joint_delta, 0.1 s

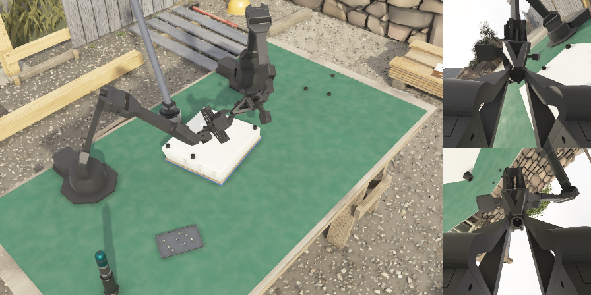R joints 49 24 105 125 54 -96, 329 41 190, -1 100 0, -71 0 71, 19. L joints 38 15 122 119 65 -8, 329 58 186, 0 -100 0, -71 0 -71, 19. Camera 1256 -977 1271, -51 53 -67, 73 69 -1

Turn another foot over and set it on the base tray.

R500500500500500500496 L501500500498500500515
